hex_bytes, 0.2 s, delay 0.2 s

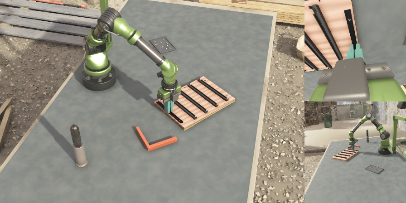R 54 1167 1275, -1 100 1, -80 -1 -60, 7. Camera 1203, -1 66 75, 100 2 0

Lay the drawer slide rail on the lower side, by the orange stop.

800800800800800800C4F
